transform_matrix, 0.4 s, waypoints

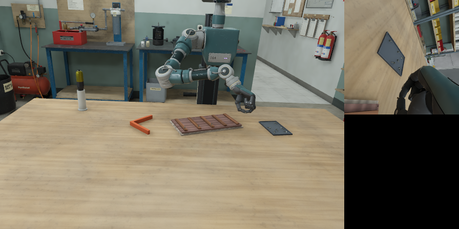R 550 83 70, 52 -6 -85, 15 99 2, 0, tips 18 39 107, 19 52 108, 7 43 71, -10 41 63, -21 40 57. Base. Camera 1688 -298 527, -92 3 -38, 1 100 4
matrix: -0.839 0.146 0.523 0.550 0.134 0.989 -0.062 0.083 -0.527 0.018 -0.850 0.070; gripper: 0.000; thumb: 0.018 0.039 0.107; index: 0.019 0.052 0.108; middle: 0.007 0.043 0.071; ring: -0.010 0.041 0.063; little: -0.021 0.040 0.057
base: 0.000 0.000 0.000

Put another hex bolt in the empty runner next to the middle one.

matrix: -0.531 0.221 0.818 0.571 0.119 0.975 -0.186 -0.005 -0.839 -0.002 -0.544 0.059; thumb: 0.017 0.039 0.106; index: 0.019 0.051 0.107; ring: -0.010 0.041 0.064; little: -0.021 0.040 0.058
